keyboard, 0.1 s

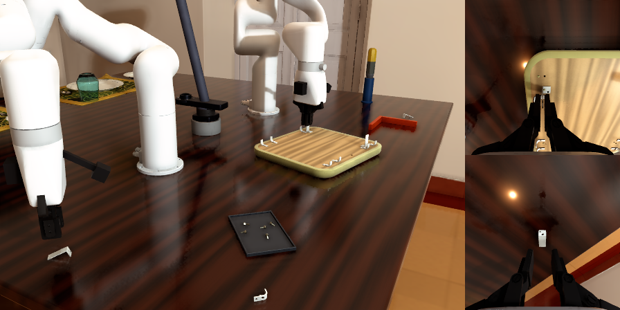R -317 379 676, 0 100 0, 25 0 -97, 28. L 236 379 1334, 0 100 0, 70 0 -71, 6. Camera 454, 0 35 93, 100 0 0

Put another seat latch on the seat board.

R> d2 f2 L> r3 z8
